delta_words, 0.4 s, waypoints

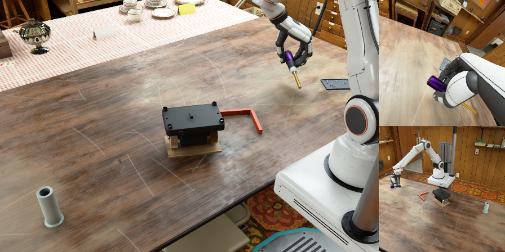R 396 660 1329, -1 100 7, 100 1 5, 27, tips 22 41 176, 29 90 177, 5 90 178, -17 87 173, -39 89 155. Camera 766, 0 60 80, 100 0 0

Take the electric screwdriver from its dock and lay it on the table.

R right 43 down 47 away 38 cw 5 tipright 1 close 15t500533489i500481493m501490496r501495498
